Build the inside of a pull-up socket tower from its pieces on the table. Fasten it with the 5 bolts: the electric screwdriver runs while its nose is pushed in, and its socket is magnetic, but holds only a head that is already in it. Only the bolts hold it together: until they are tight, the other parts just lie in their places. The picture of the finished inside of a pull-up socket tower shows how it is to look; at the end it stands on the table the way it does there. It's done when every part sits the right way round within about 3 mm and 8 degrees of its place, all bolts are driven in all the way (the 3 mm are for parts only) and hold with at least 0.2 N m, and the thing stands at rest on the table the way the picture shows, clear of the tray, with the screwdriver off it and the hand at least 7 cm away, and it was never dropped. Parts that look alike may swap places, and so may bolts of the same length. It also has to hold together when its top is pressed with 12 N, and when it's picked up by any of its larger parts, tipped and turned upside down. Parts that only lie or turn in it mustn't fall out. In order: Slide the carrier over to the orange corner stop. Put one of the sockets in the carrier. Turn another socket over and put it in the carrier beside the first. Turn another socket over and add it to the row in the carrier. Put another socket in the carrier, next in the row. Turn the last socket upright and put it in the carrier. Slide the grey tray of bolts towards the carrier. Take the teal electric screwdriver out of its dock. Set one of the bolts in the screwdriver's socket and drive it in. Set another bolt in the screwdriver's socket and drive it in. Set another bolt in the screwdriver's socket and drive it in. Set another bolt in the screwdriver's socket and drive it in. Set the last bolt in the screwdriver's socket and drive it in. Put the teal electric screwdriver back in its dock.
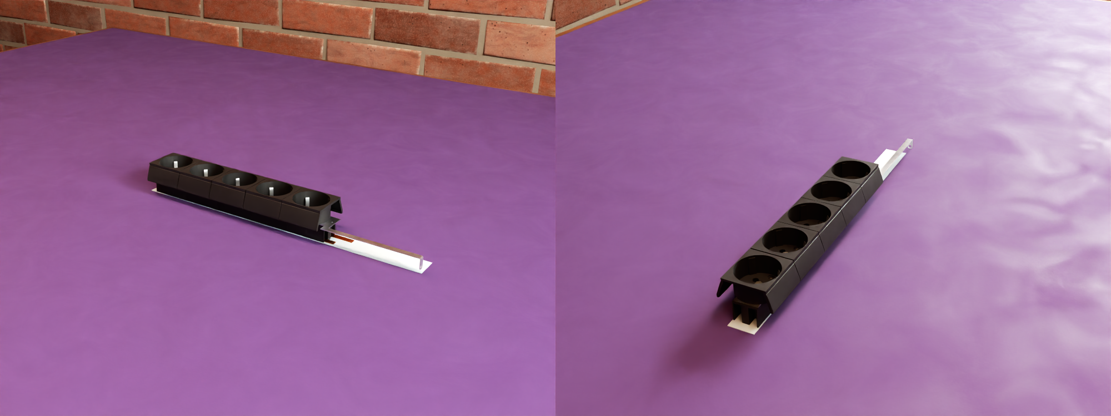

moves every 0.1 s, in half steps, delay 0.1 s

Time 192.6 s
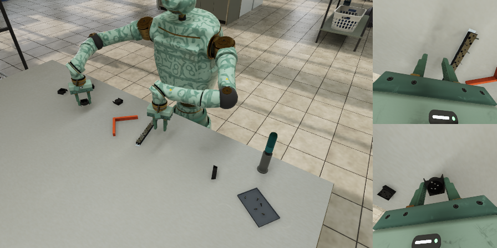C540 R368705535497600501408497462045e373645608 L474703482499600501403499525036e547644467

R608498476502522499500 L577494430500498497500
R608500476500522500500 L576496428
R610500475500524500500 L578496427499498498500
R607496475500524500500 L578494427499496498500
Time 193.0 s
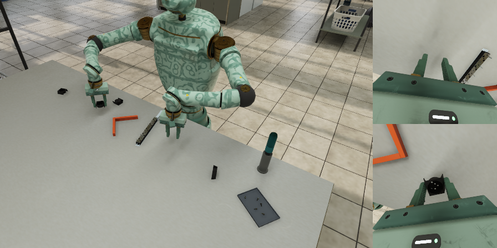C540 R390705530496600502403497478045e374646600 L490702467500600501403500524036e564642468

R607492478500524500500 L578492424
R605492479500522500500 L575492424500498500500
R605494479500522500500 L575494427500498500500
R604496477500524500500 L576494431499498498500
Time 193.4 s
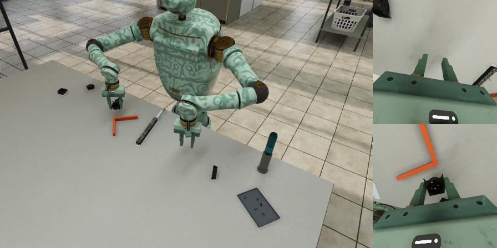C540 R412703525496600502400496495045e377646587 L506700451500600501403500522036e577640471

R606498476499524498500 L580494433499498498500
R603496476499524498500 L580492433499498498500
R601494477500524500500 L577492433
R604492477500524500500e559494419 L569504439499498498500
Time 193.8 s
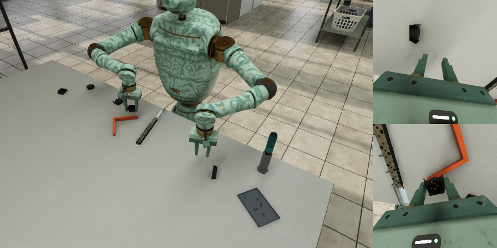C540 R434703520496600503401496512045e384645570 L523699436501600501402501521036e585638474

R603494476498522501500 L554522453
R591506480498520501500 L534530469500498500500
R570522486500516500500 L515530486
R542532492499510498500 L502520496
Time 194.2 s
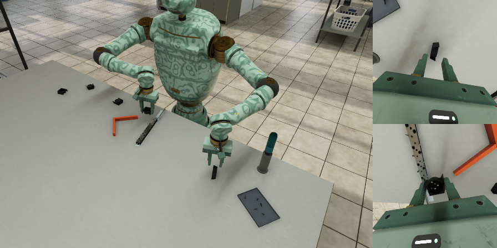C540 R455703515495600503404494528045e397643554 L534703426501600502402501520036e587638475

R519532498
R504520502
R501508502
hold
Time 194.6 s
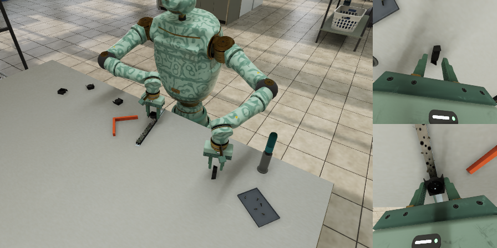C540 R460709514496600503406495533045e402647551 L535705425501600501402501520036e586639475

hold
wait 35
R501504502
R501508502e502514503
R500508503
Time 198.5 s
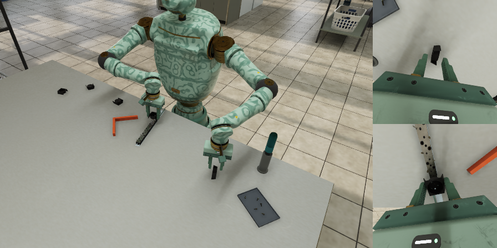C540 R460709514496600503406495532045e402648552 L535705425501600501402501520036e586639475

R500506503
R501506502
hold
R500502500
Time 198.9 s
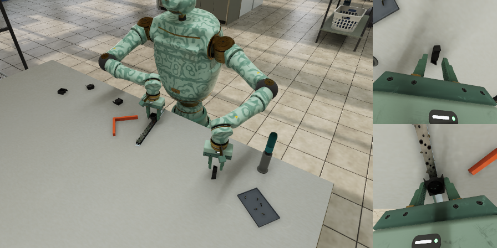C540 R460711514496600503406495532045e402650552 L535705425501600501402501520036e586639475

R498500501
R500500503
R500500500
hold
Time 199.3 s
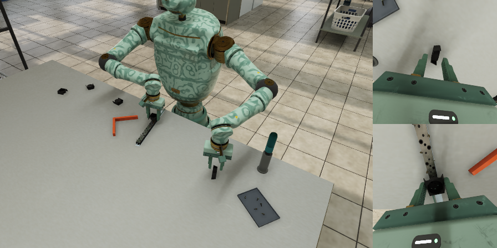C540 R460711515496600503405495532045e402650552 L535705425501600501402501520036e586639475

R501500502
R500502503
R501502502
R501502502
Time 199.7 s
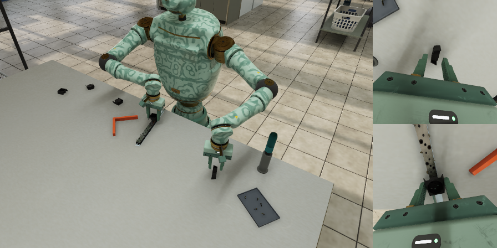C540 R460712514496600503405495532045e402651552 L535705425501600501402501520036e586639475

R501502502
R500504500
R502504499
R502504499
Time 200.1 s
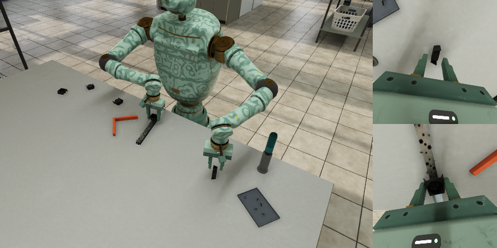C540 R460713514496600503405495532045e402651552 L535705425501600501402501520036e586639475

R501504502
R501504502
R500502500
R500502500
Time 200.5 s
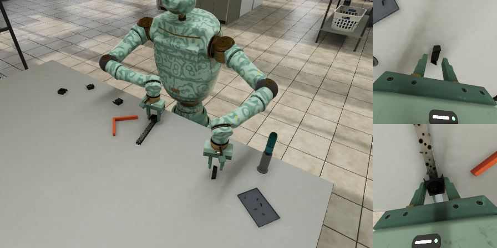C540 R461714514496600503406495532045e403652552 L535705425501600501402501520036e586639475

hold
R498502501
hold
hold
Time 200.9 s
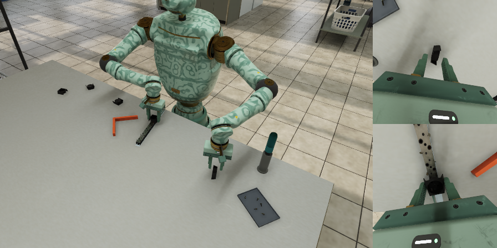C540 R461714514496600503405495532045e403652553 L535705425501600501402501520036e586639475

R500502503
hold
R498502501
hold
hold
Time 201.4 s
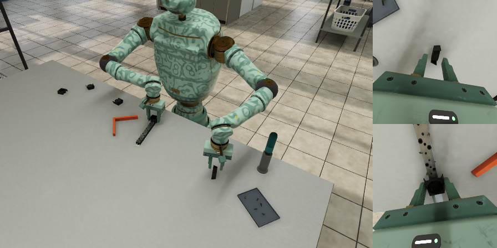C540 R460714514496600503405495532045e403652553 L535705425501600501402501520036e586639475

hold
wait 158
R501500502500500500517
hold
hold
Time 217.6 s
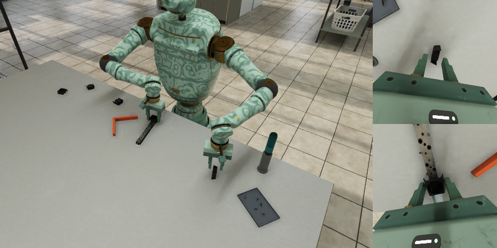C540 R460715514496600503406495532062e403652553 L535705425501600501402501520036e586639475

R500492500
R500480500
R494460505500492500500
R485440514500478500500
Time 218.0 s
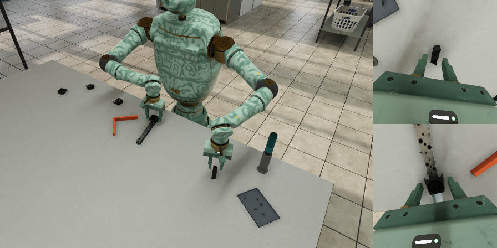C540 R460713514496600503405495532062e403651552 L535705425501600501402501520036e586639475

R468446527502452499500e463474524
R448468543503424498500
R435490553503406498500
R432500556503400498496e443526577
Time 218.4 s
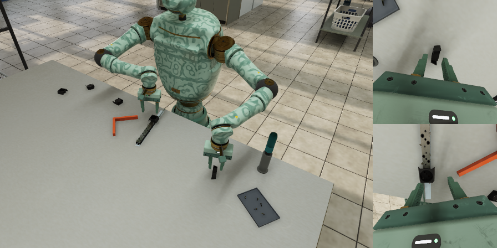C540 R454703519496600502400496500062e395646557 L535705425501600501402501520036e586639475

R432502556503400498500
R429502555502402499500
R429500555502400499500e458520593
R429500555502400499500
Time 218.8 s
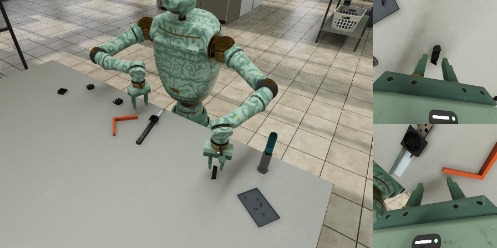C540 R441703530497600501424498434058e384651575 L535705425501600501402501520036e586639475

R431500554502402499500
R431500554502402499500
R431498554500400500500
R431500554500400500500e487500601
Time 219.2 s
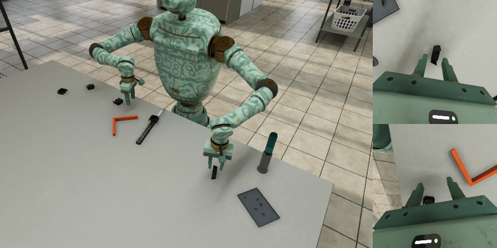C540 R427703542498600500487499401058e377653596 L535705425501600501402501520036e586639475

R430500557500400500500
R430502557500400500500
R437514549500412500500
R449528539500428500500
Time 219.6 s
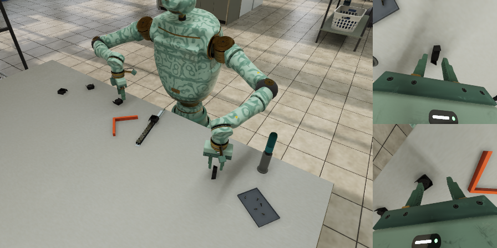C540 R412703554500600498555499417058e375651617 L535705425501600501402501520036e586639475

R468534525500452500500
R486530511
R498520504
hold
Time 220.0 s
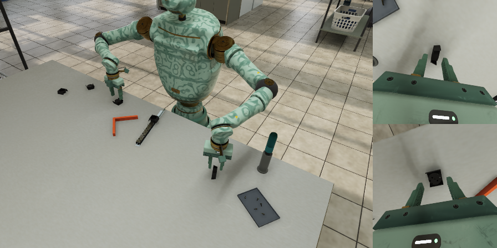C540 R405709560501600499581499442058e376650627 L535705425501600501402501520036e586639475

hold
hold
R500500500500498500500
hold
hold
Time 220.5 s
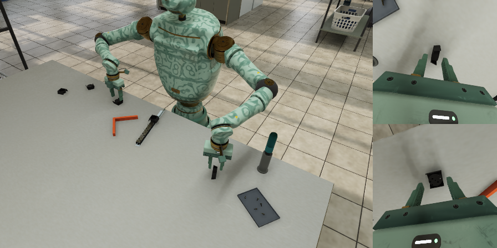C540 R405710560500600499581499442058e376651627 L535705425501600501402501520036e586639475

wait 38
R500510500
R502524499
R503532500
R502530503
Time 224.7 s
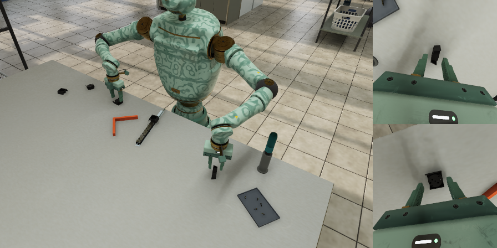C540 R405713560501600499581499442058e377652627 L535705425501600501402501520036e586639475

R501518502
R500508500
hold
hold
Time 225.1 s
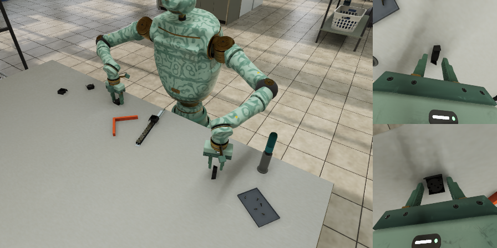C540 R405717560501600499581499442058e378654627 L535705425501600501402501520036e586639475

R501498502498500501460
R501498502500500500460
R501500502500500500460
hold
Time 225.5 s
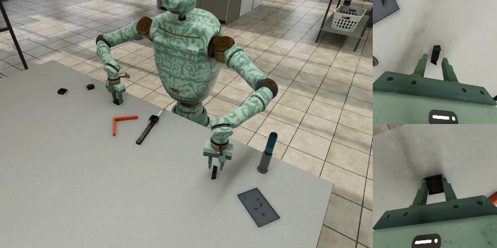C540 R405717560500600499581499442035e378654627 L535705425501600501402501520036e586639475

hold
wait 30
R502498499 L498498504
R503486500 L490496510502502506500
R504470499499502498500 L476494521507504512500
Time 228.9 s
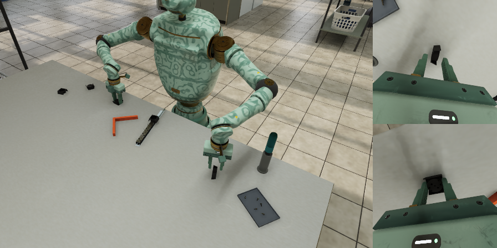C540 R405717560500600498581499442036e378654627 L534705425501600501402501520036e586639475

R510448490495510494500 L455490543514506522500
R520432477492520483500 L435486563519508531500
R537438456484536467500 L422480579524512540500
R553454438479548453500 L415476586527512545528
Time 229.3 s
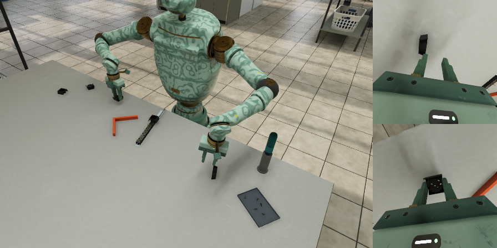C540 R408708558505600495577493436036e376650627 L526703433487599510404485523036e588640476

R562468426480554445500 L412472586527512548500
R564472422485552441500 L414472582524512547500
R562472424488550436500 L414474582524512547500e501512504
R562470426491548433500 L411472582525510549500
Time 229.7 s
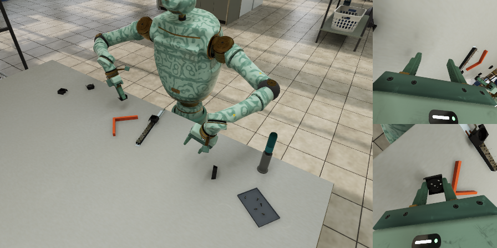C540 R419699543535590476542462417036e377652625 L508698451459587529416452526064e590642478

R562470429496546432500 L411470582524510550500
R563468428500542432500 L411468582522508551500
R560466428505538428500 L413466580522508551500
R554466430507534424500 L414464582522506551500
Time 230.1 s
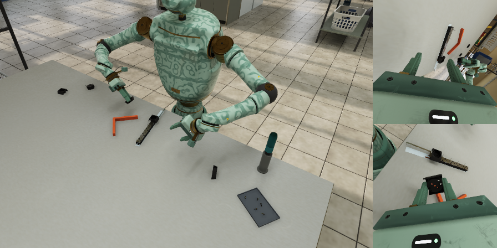C540 R432693528562566457492451413036e380660622 L490693467436562545440423521064e588647479

R553466431508528423500 L416466581519506551500e473578521
R553466431509522424500 L417468579519504551500e463604537
R552468434511516426500 L418468577519502551500e451620554
R547472443511512433500 L421468571517500548500e441618564
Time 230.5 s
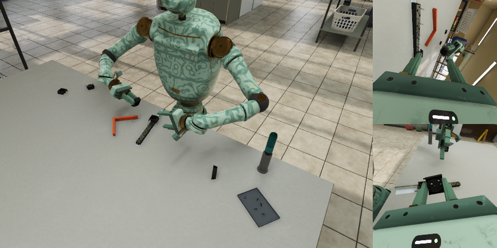C540 R443685513579530446453473416036e387673614 L473686484422529555472405511064e582663483

R535480457509508450500 L428476564513500536500e435602563
R523486474505504468500 L436484555507500522500e436580555
R510494490502502483500 L451490538503500510500e449552542
R503498498 L468496525e466532531
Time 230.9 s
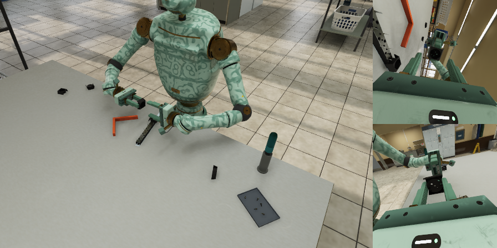C540 R450681504582503443443498418036e396683607 L458681497418503557497400502064e570684495

L487500513501498502500
L496500505
hold
hold
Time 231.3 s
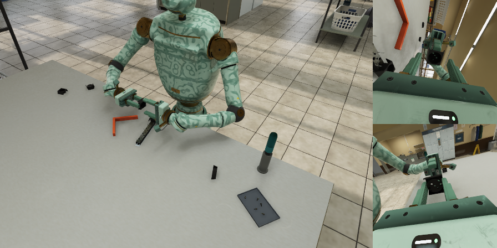C540 R450680503582501443443500418036e397683607 L453681500418501557499400501064e565688499

hold
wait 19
L497500502
L492500506
L484500512500502500500
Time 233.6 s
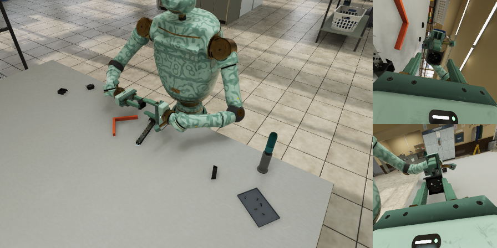C540 R450680503582501443443500418036e397683607 L453681500418501557499400501064e565688499

L478498520
L478498520
L482498516
L490498510
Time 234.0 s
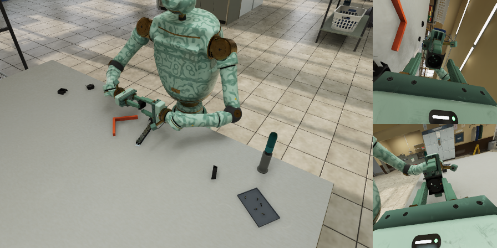C540 R450681503582501443443500418036e397683607 L449681504418501558499400501064e561689500

L495498506
hold
hold
L500500500500500500460
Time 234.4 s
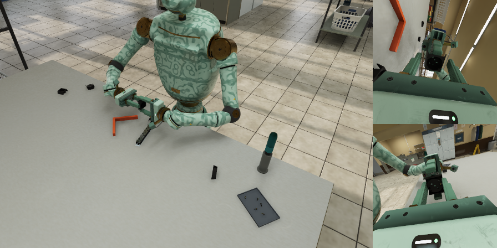C540 R450680503582501443443500418036e397683607 L448681505418501558499400501064e560690500

L500500500500500500460
L500500500500500500460
L500500500500500500490
L500500500500500500490
L501498502500500500490
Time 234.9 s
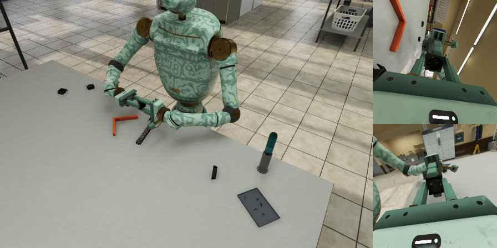C540 R450681503582501442442500418036e397683607 L447681505418501558499400501045e560690500

hold
hold
R500500500 L500500500
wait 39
R501498502500500500522
hold
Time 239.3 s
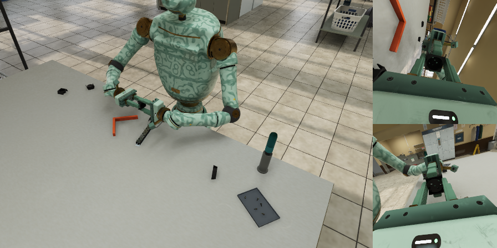C540 R450681503582501443443500418036e397683607 L447681505418501558499400501045e560690500

R500500500
R500500500
R497500502 L504498499
R487498510 L514498492
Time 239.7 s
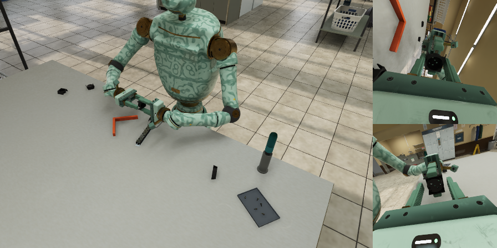C540 R450681503582501443443500418058e397683607 L447681505418501558499400500045e560690500

R473500521503500500500 L523502487497500492500
R454502538510500500500 L530514487488500474500
R438506554521500501500 L527524492480500458500
R428512567540502502500 L517532502475498446500
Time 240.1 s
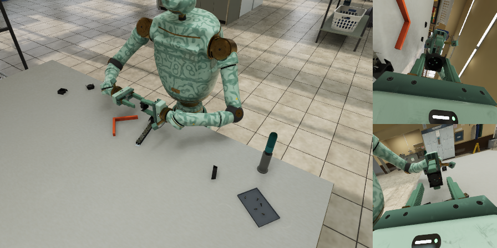C540 R444681507582503442442503418058e394681612 L452682503419509557491400504045e564687497

R425518573554504504500 L508534507473498440500
R422522579562508505500 L506534508469496438500
R422522579564512504500 L506532505469494438500
R422522579564516504500 L508532504469492438500
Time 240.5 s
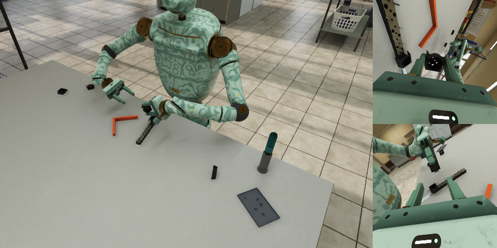C540 R429685522579525444439528426058e383665626 L454689504430551550453415522045e564674483

R422522579562518505500 L511530504468492439500
R423524577561522506500 L511528504466490440500
R423524580560526509500 L511526504466490440500
R420522583559528510500 L511526501466490440500
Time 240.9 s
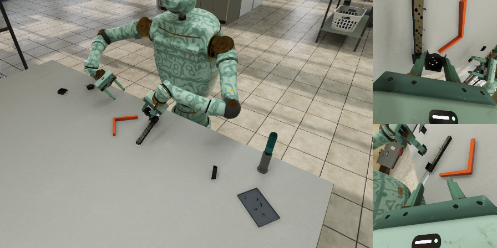C540 R412690538571551451429554454058e378647637 L455695505458585531421449533045e549662473

R420520583556532510500 L511528501467490445500
R420522583555536513500 L511538501470490452500
R423522580552536515500 L510542503477492467500
R421522581549540515500 L505538504489496483500
